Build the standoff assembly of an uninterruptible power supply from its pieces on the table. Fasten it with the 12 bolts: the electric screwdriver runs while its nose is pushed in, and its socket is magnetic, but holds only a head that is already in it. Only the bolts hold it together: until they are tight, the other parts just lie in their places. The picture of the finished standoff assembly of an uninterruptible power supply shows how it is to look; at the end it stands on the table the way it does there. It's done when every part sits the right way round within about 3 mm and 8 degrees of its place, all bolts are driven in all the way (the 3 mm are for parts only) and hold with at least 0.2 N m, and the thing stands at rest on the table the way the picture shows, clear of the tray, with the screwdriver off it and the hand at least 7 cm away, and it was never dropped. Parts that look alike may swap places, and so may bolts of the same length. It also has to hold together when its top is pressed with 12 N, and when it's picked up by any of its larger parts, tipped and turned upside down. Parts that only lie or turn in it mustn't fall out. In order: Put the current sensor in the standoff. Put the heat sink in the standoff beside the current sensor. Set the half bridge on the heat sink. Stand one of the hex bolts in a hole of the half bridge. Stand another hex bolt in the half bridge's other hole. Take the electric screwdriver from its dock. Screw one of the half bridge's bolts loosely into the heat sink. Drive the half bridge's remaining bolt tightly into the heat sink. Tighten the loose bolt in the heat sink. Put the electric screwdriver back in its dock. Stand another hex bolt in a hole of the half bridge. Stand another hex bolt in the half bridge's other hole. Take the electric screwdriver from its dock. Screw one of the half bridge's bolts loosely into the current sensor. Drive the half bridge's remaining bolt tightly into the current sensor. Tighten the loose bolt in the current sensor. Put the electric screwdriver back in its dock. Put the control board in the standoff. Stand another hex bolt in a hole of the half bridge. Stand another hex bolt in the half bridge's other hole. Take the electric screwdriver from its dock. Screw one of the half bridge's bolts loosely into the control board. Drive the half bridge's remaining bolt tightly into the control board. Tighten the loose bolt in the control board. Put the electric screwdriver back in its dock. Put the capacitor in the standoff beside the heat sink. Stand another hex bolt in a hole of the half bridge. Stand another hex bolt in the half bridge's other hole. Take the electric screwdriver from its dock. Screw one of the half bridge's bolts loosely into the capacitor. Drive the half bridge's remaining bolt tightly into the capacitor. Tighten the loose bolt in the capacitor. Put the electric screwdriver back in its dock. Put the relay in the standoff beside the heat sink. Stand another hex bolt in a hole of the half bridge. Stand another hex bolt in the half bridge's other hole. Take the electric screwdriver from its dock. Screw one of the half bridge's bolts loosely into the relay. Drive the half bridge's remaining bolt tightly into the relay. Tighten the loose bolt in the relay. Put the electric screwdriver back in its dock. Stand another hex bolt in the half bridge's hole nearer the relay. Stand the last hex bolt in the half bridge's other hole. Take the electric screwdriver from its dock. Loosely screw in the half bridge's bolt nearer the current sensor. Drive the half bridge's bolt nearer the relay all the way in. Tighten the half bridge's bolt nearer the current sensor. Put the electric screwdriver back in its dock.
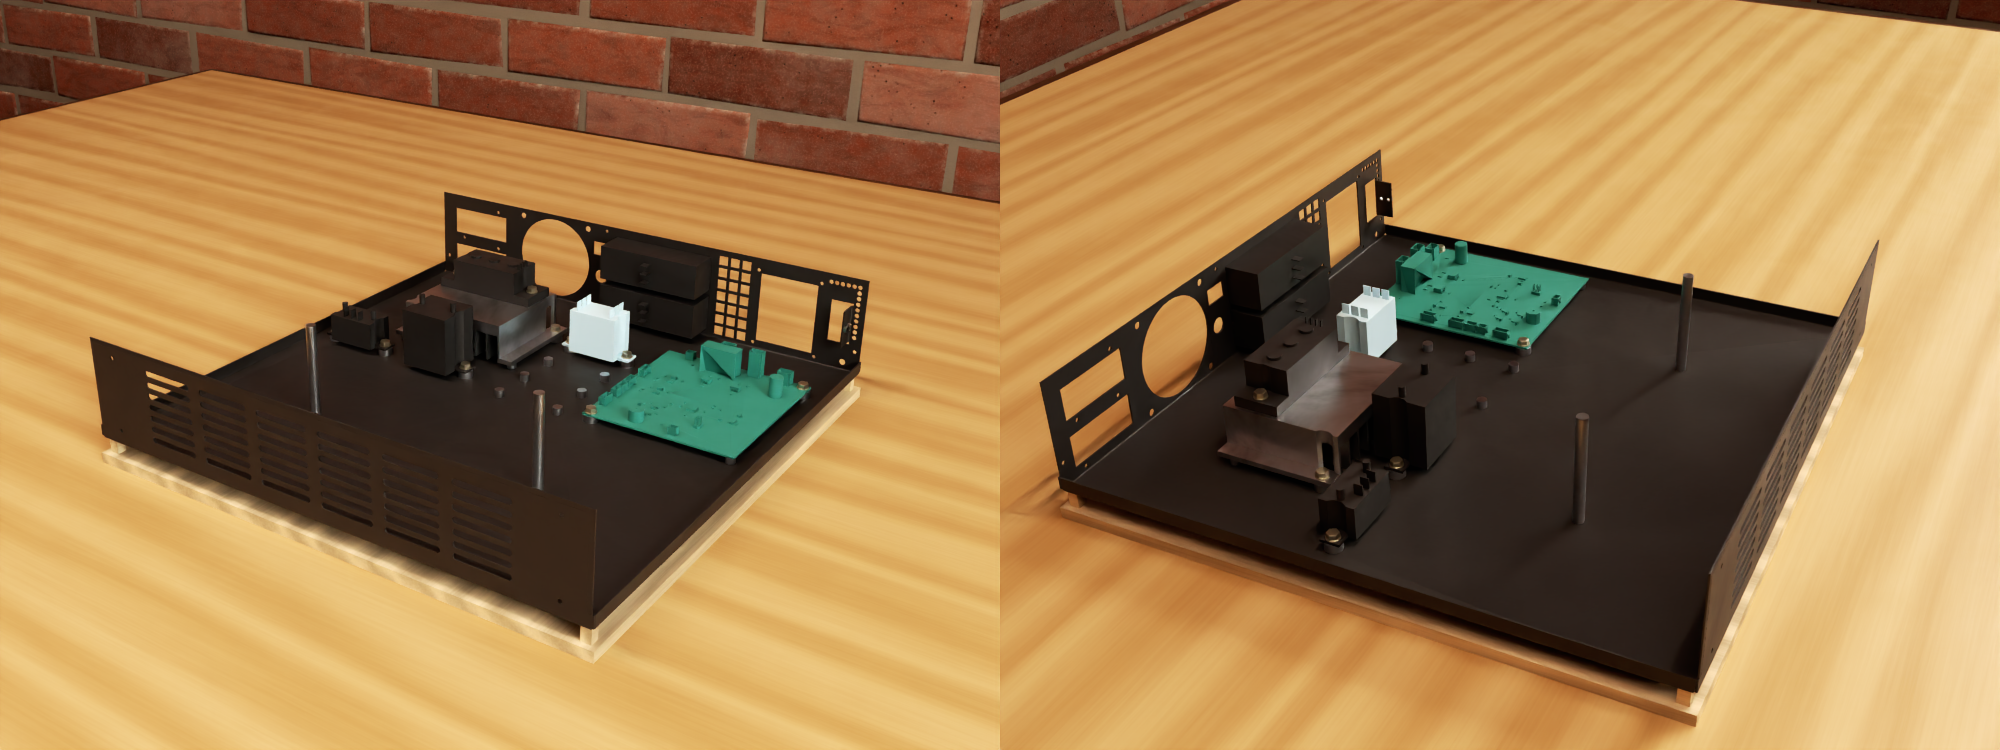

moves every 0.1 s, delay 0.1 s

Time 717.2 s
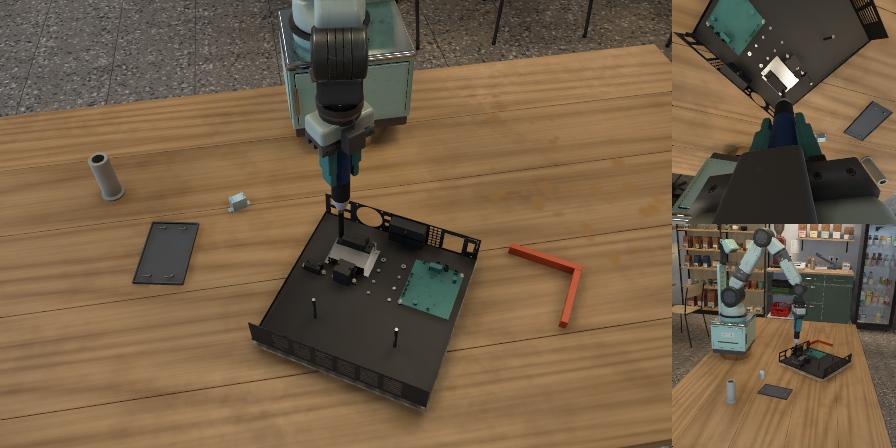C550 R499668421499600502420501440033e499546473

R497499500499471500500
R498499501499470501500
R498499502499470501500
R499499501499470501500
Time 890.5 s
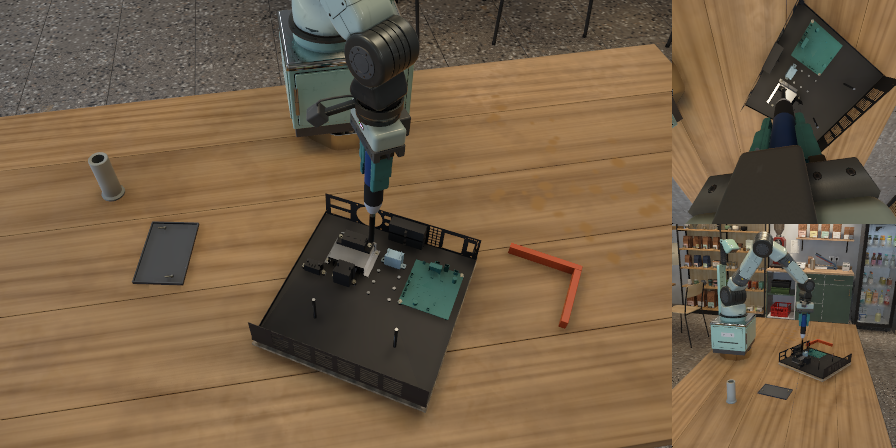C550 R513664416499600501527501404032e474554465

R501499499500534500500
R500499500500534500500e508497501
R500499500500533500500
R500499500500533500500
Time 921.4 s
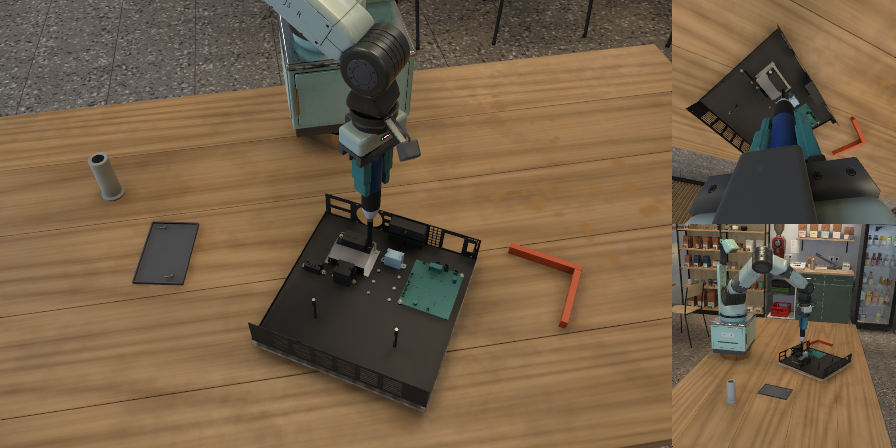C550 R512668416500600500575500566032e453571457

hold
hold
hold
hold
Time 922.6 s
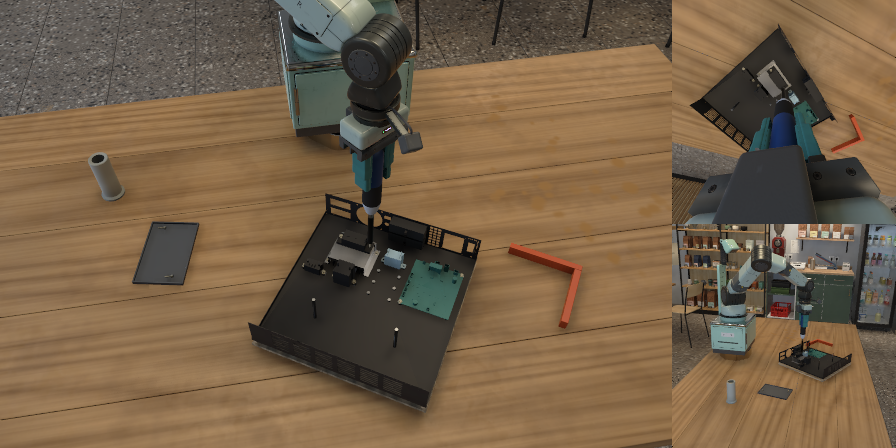C550 R513665416500600499575500566032e453569459

R501499500500475500500e485521492
R501500500501479500500e475537487
R501499500501486500500e472548484
R500499500500489500500e473559483
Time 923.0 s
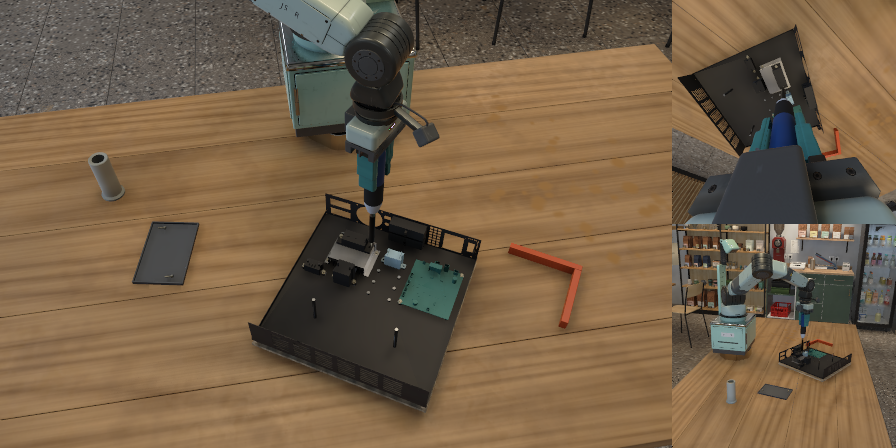C550 R513664416500600500552500585032e448577456

R501500500500489500500e477575480
R501499499500490500500e485591478
R500499499500493500500e498593481
R499500500500496500500e511588485
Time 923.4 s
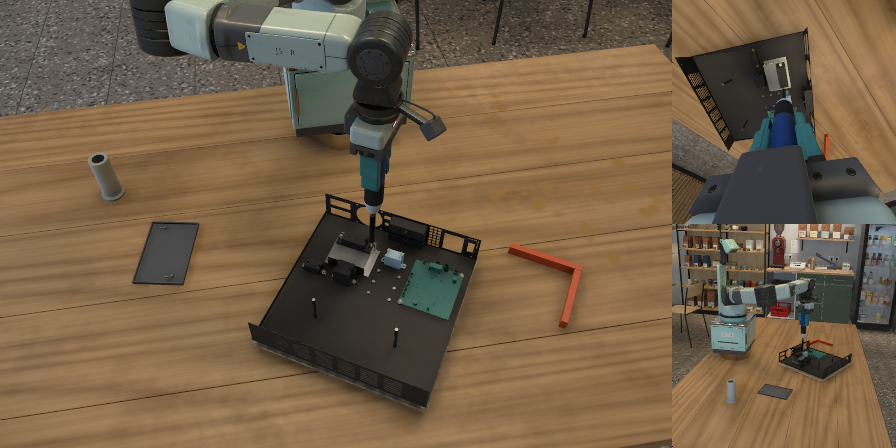C550 R513664415500600499539501592032e438609447

R500501501e512557491
hold
R501500500
hold
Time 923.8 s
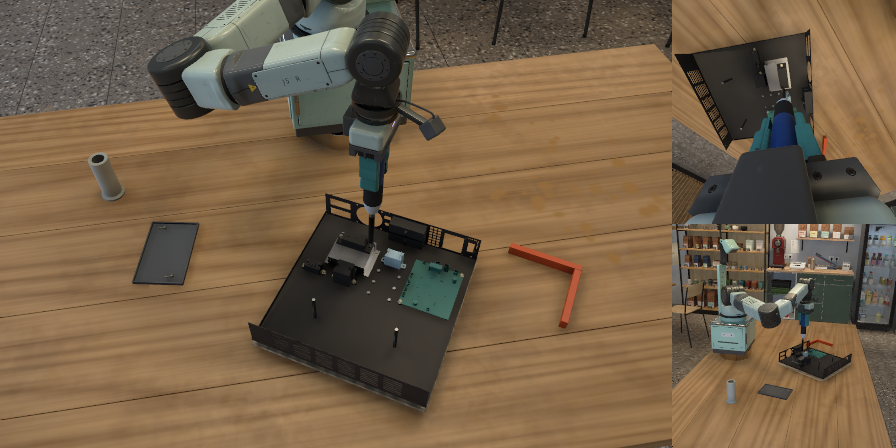C550 R513664415500600499537501593032e441634443

hold
hold
hold
hold
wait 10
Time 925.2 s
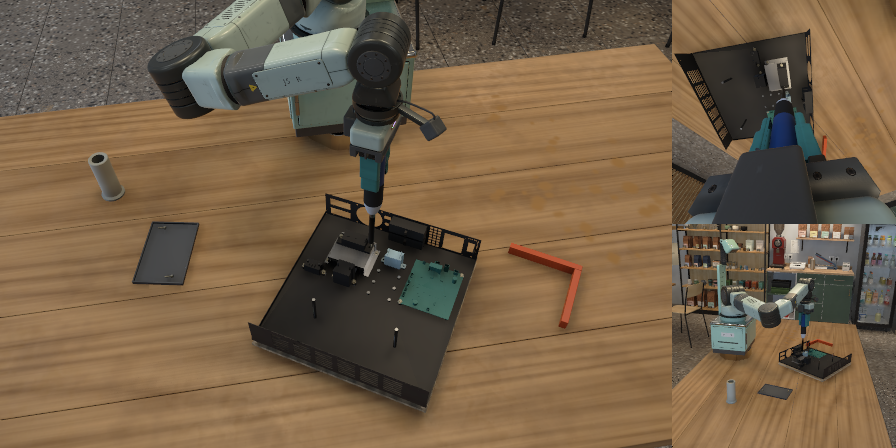C550 R513664415500600499537501593032e441634443

hold
hold
hold
hold
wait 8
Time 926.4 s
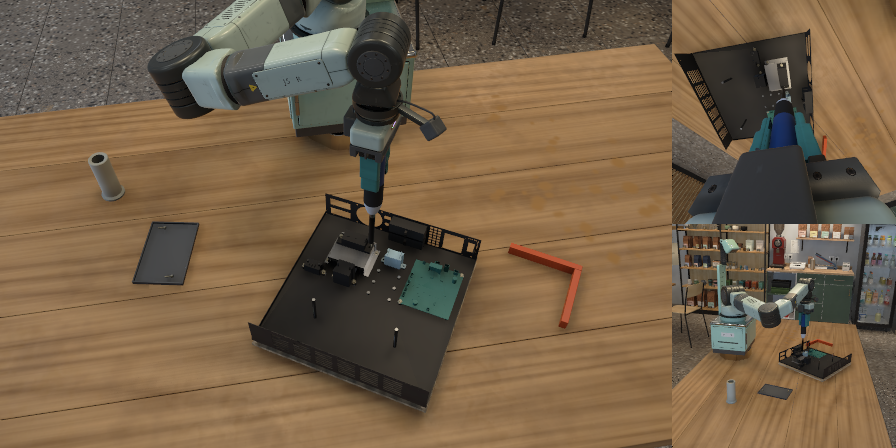C550 R513664415500600499537501593032e442634443

hold
hold
hold
hold
hold
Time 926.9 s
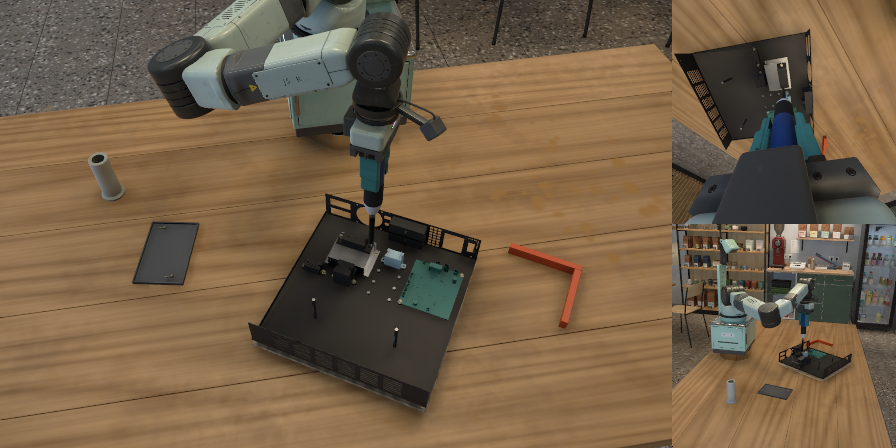C550 R513664415500600499537501593032e442634443

hold
hold
hold
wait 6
R500499500500506500500e498495501
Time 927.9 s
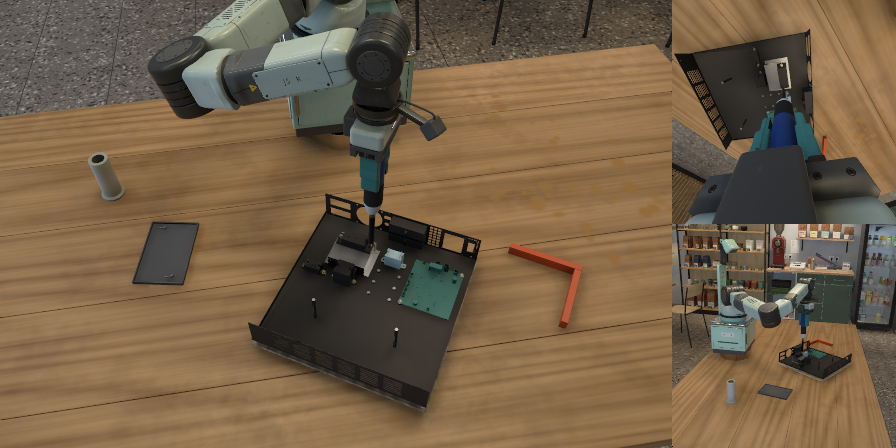C550 R513664415500600499537501593032e442634443

R500498500500522499500e492473504
R501498499500537499500e488450508
R501498499500543500500e492444509
R500498499500545500500
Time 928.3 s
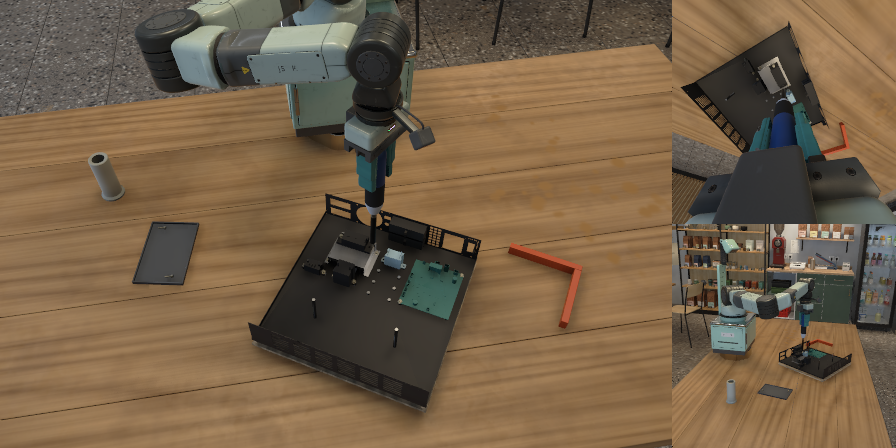C550 R513664415500600499569500572032e439623444

R500498499500545500500
R501498499500545500500
R501498499500545500500e502488501
R501498499500544500500
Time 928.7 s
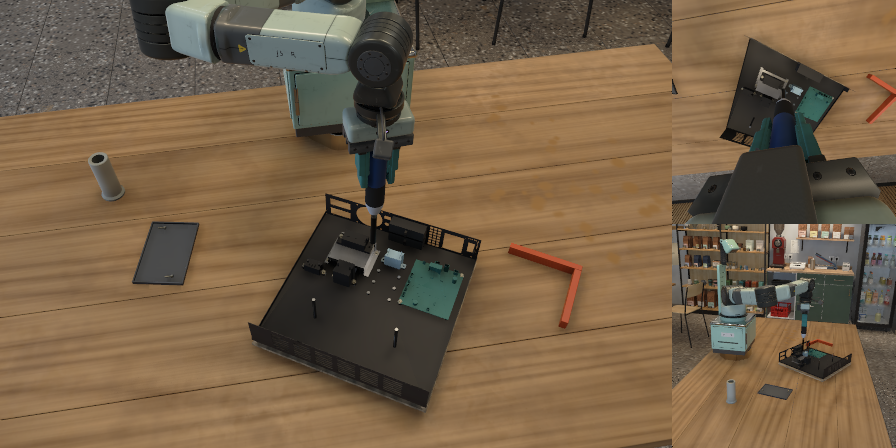C550 R514664415500600499599500512032e438610447

R500498499500544500500e502490501
R500498500500544500500
R500499500500545500500e502489502
R500499500500544500500
